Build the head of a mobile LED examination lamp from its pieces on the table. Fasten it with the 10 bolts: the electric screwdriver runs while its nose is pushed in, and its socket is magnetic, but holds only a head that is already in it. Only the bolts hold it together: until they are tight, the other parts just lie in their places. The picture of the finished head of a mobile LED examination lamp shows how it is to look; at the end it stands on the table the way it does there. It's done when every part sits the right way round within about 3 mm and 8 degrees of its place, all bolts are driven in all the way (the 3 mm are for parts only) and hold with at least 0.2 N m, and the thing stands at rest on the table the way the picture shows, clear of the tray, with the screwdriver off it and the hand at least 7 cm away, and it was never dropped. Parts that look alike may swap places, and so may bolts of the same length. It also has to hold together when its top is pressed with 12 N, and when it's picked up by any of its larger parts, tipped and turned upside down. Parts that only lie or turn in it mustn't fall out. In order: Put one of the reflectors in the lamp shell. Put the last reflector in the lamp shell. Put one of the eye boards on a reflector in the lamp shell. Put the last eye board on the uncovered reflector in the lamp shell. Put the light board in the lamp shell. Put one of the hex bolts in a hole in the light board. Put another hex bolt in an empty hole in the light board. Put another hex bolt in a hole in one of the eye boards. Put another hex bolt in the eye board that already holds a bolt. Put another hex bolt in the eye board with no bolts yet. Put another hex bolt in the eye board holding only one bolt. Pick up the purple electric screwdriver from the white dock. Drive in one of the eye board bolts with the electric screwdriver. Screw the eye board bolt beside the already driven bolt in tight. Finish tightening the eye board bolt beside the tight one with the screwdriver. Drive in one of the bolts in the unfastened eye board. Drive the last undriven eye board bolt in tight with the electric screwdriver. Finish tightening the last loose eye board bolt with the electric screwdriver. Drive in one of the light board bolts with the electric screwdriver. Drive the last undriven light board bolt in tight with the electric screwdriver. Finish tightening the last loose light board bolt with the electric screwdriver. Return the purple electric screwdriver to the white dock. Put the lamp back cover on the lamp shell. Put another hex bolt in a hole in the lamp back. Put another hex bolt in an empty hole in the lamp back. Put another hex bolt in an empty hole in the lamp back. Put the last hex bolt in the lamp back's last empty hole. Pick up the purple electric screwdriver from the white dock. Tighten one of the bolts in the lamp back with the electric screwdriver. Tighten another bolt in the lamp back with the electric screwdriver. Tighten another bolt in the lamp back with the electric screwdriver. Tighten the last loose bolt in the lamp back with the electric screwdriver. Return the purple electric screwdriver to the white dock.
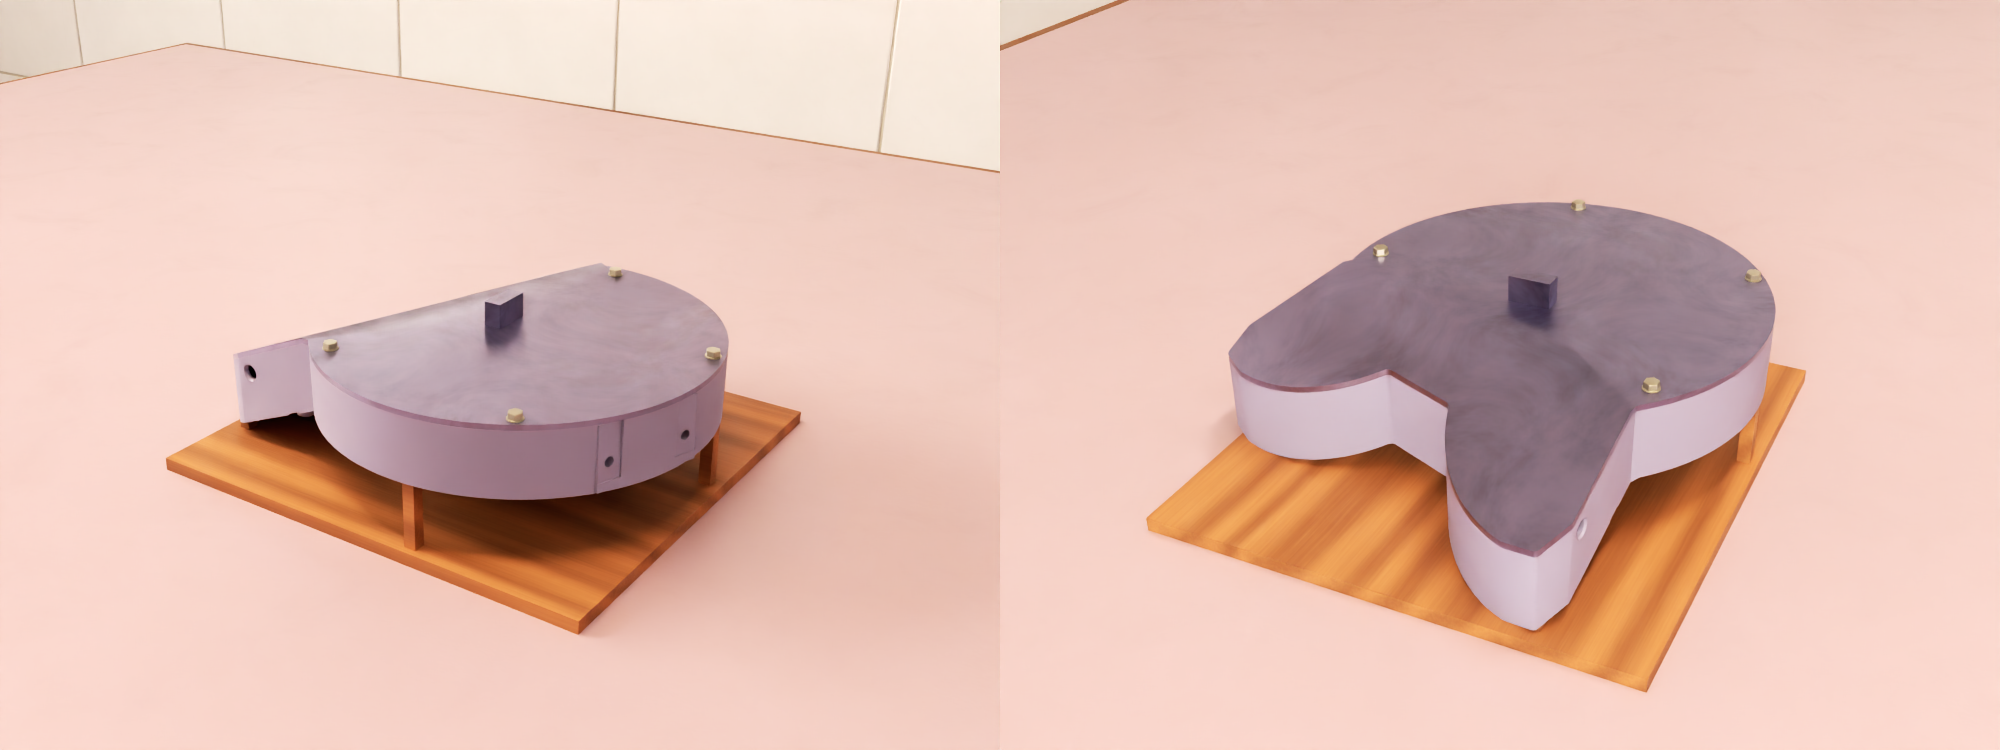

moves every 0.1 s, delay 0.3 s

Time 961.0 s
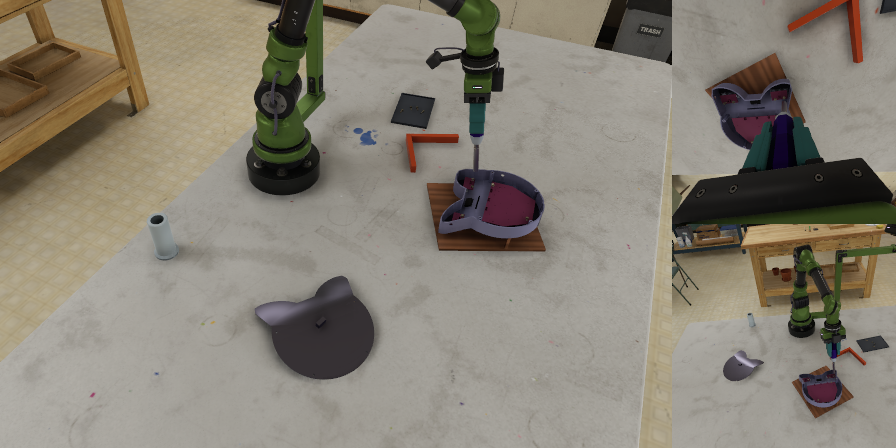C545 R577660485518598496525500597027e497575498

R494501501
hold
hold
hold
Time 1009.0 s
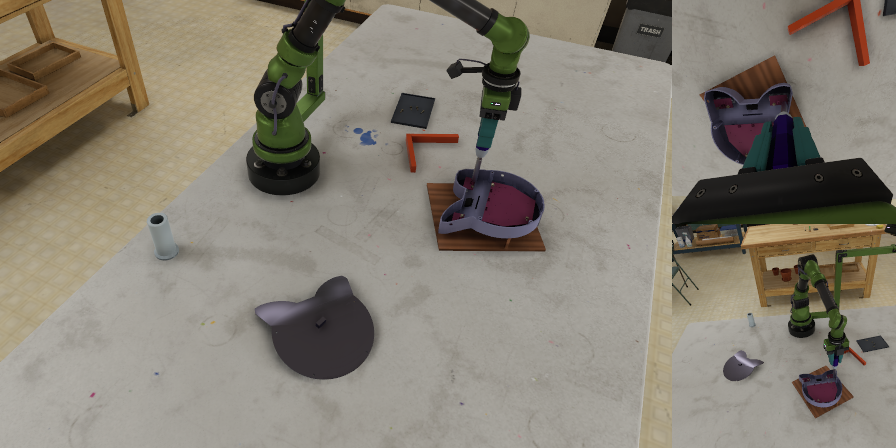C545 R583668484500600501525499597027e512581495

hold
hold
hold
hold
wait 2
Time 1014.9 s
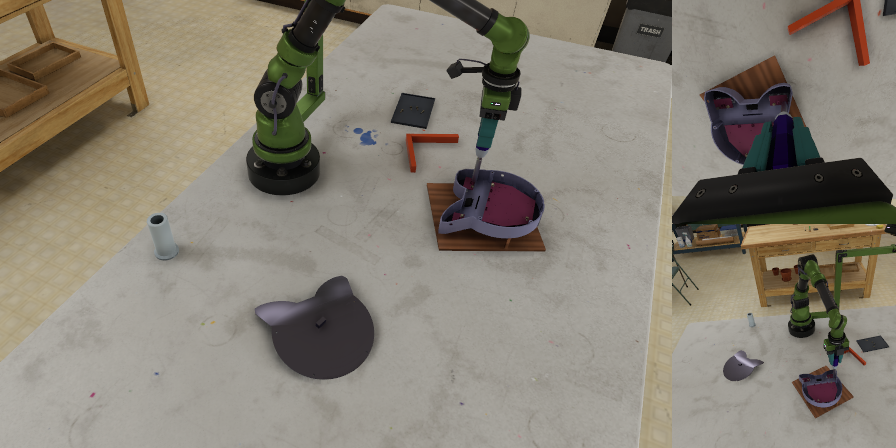C545 R583668484500600501525499597027e512581495

hold
hold
R500502497502500500500
R500500493506500500500
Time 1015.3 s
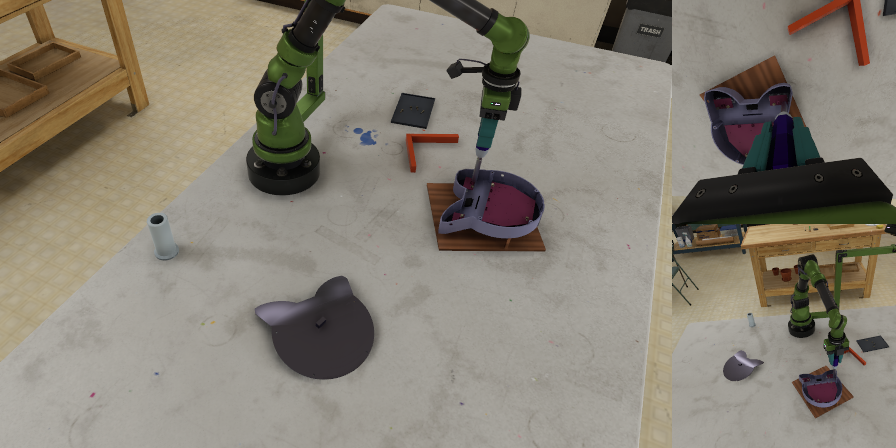C545 R583668484500600501525499597027e512581495

R499500489510500499500
R499502487513500499500
R499504485515500499500
R499505485515500499500
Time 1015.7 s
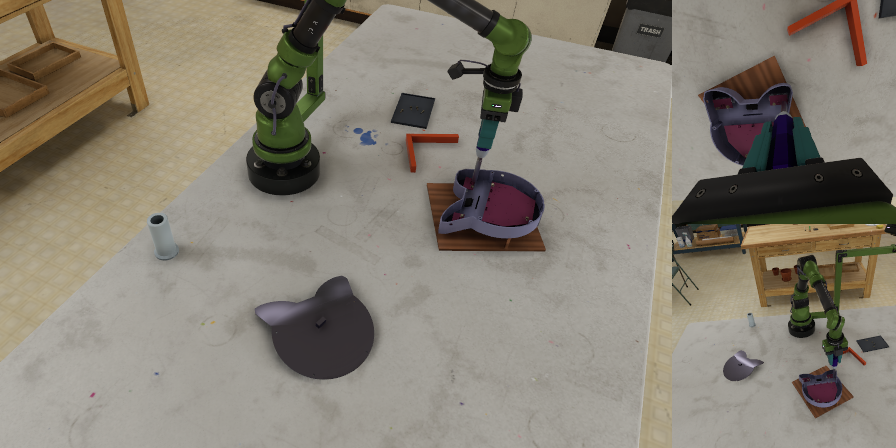C545 R583667482500600505525495597027e512582493

R499505486515500499500
R500506487515500499500
R500504490511500500500
R500500496505500500500
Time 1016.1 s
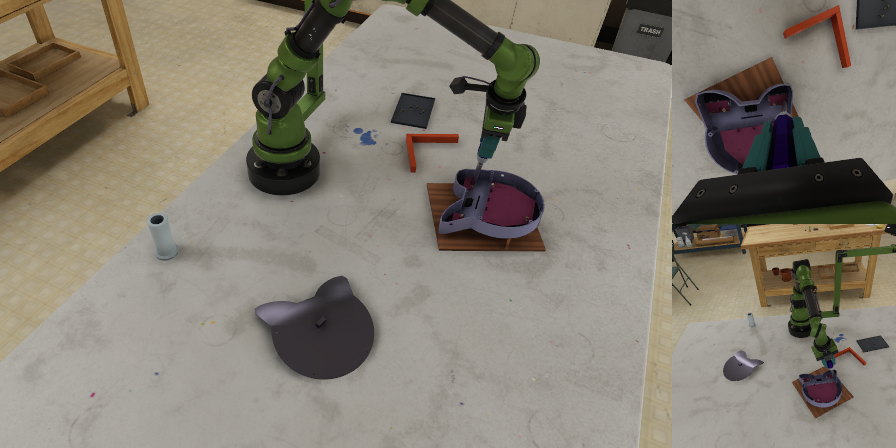C545 R583668476502596528524472593027e514584485

R500495498
R500489496
R500483494499500500500
R499478493497501500500
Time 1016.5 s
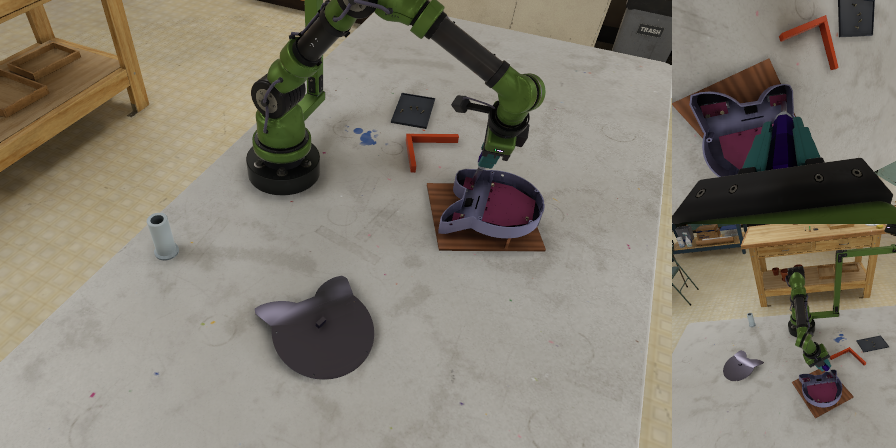C545 R582669472503590543524458587027e516588478

R500479498492501500500
R500484506487501501500
R500489512484502502500
R501490513483502501500
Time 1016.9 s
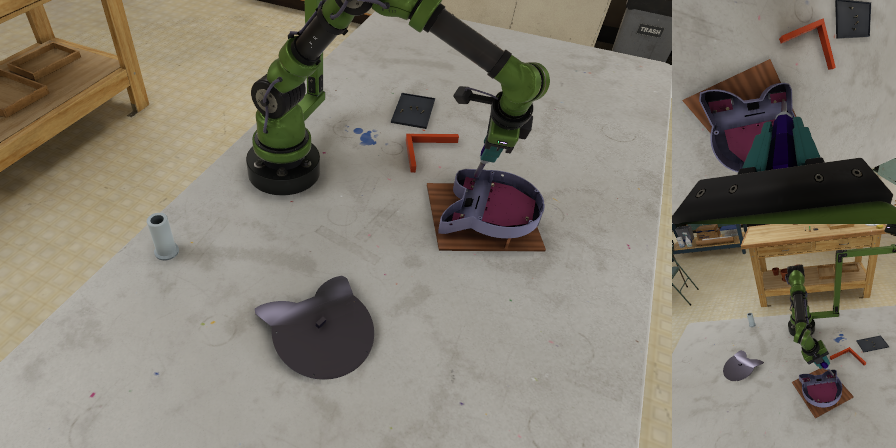C545 R582663470503591541525460588027e514586478

R502492513483502501500
R502494513483502501500
R501501510488501501500
R501509505494500501500
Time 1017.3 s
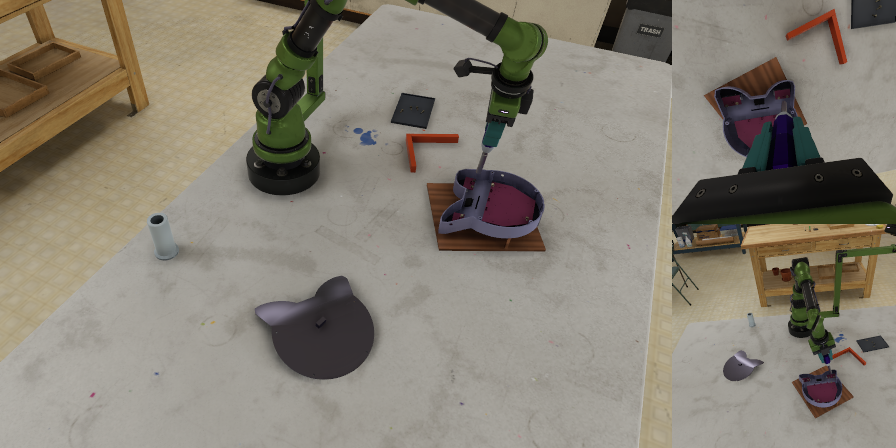C545 R582657474502598519527481594027e510582487

R501510502498500500500
hold
hold
hold
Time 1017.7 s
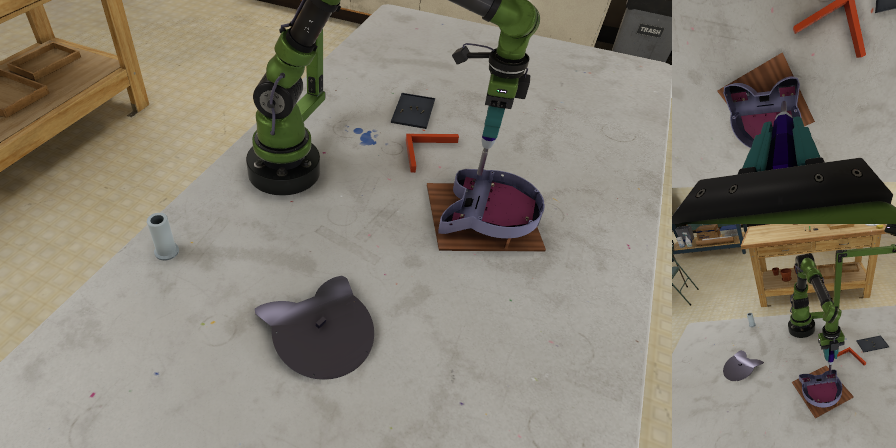C545 R583658478501600501529499596027e509580493

R500499500
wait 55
R498502501
R495506502
R495508502
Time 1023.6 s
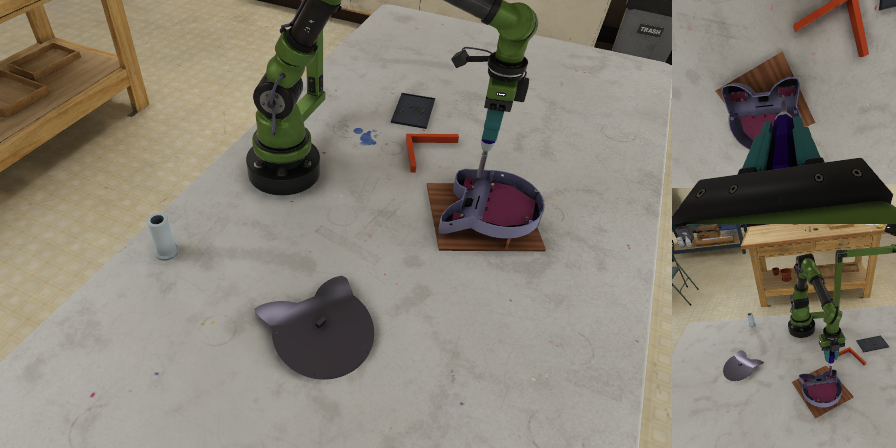C545 R583659478501600500529499596027e510580493

R497509501
R498509501
R499508500
R499505500
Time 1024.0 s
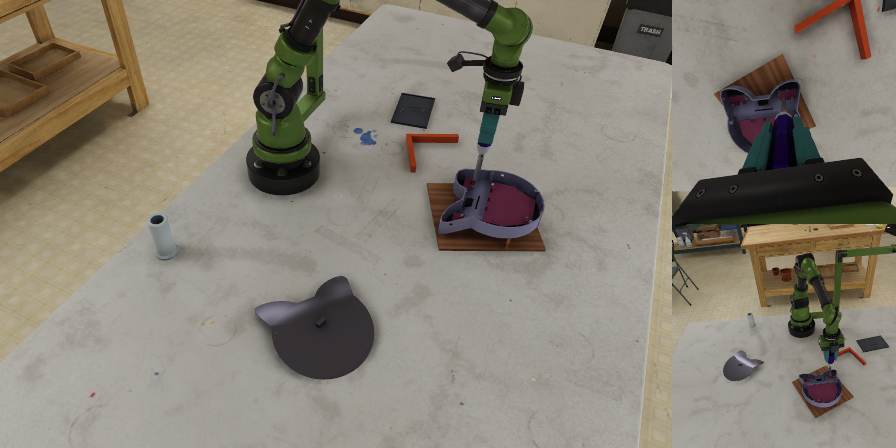C545 R582662479501600500529499596027e509580493

hold
hold
hold
hold
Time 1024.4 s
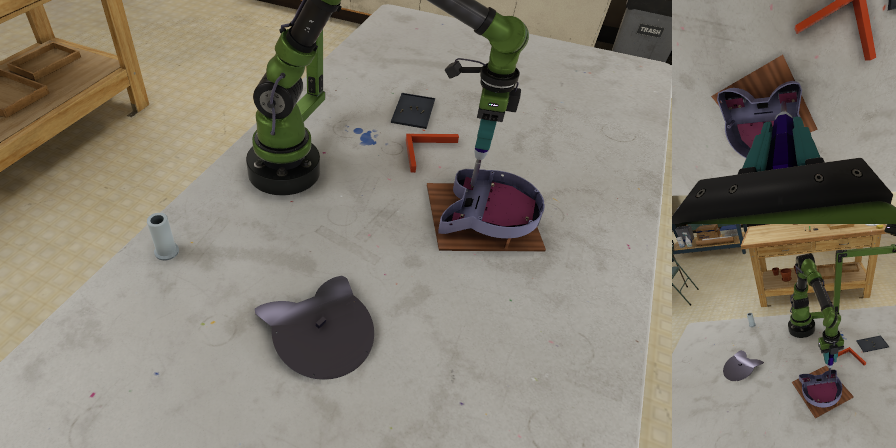C545 R581665479501600500529499596027e509580493

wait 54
R500501499
R500503499
R500503500
R500502500
R500503500
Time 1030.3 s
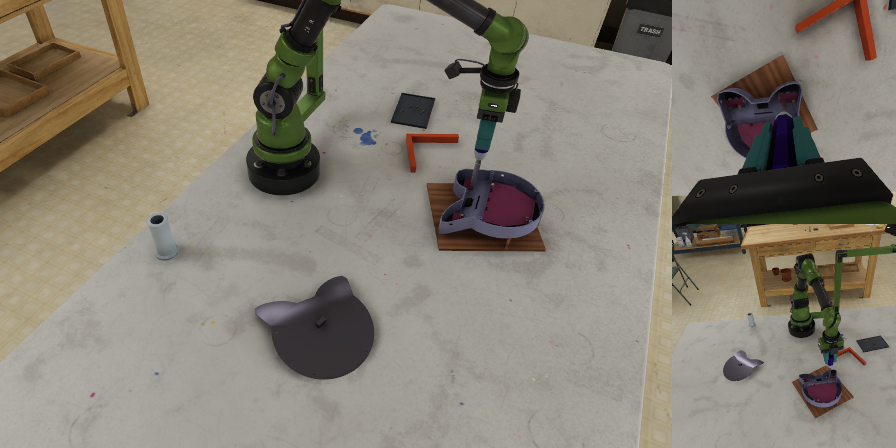C545 R581666478501600500529499596027e509580493

R500504500
R501504500
hold
hold
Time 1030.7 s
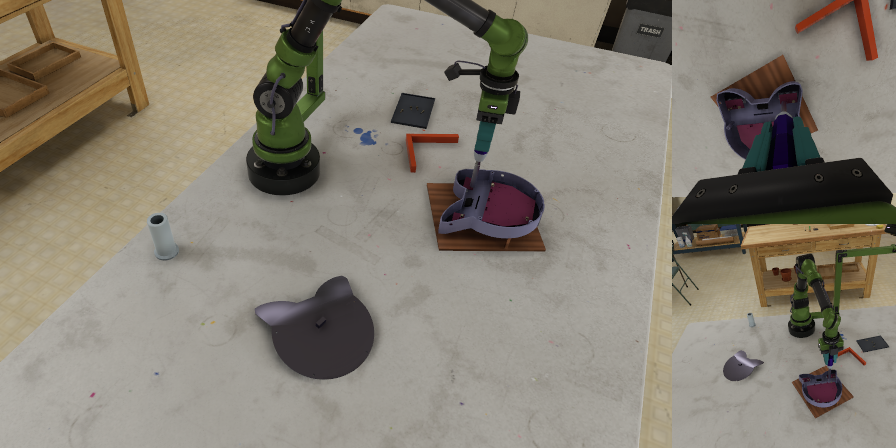C545 R581667479501600500529499596027e510581493

hold
hold
hold
R500501500
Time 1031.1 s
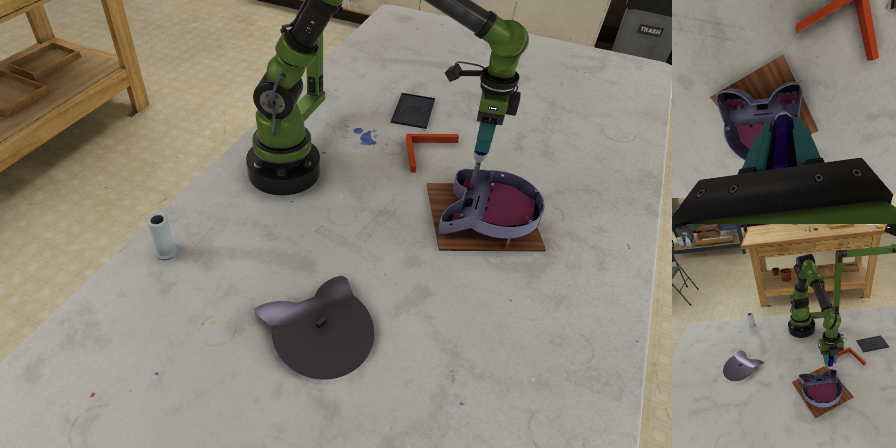C545 R581667479500600500529500596027e510581493

R501499500
hold
hold
hold
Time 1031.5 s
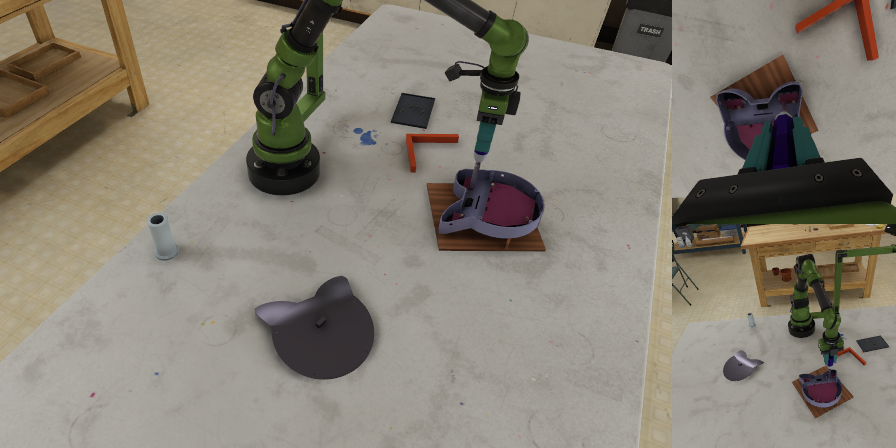C545 R581667479500600500529500596027e510581493

hold
hold
hold
hold
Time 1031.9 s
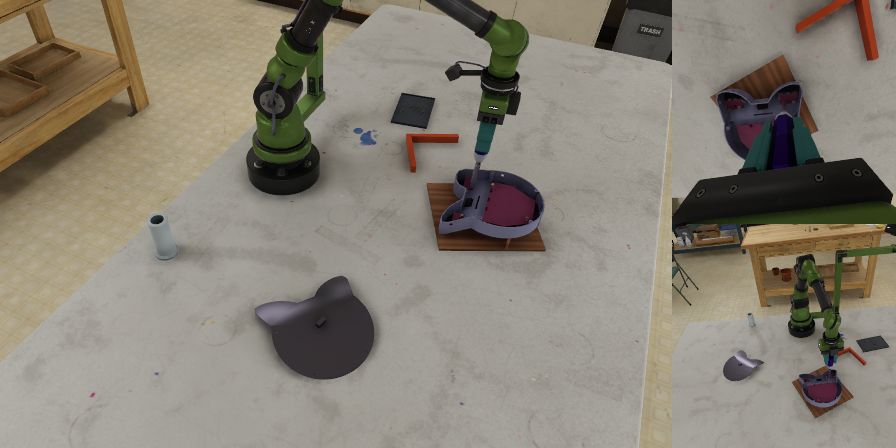C545 R581667479500600500529500596027e510581493

hold
hold
hold
hold
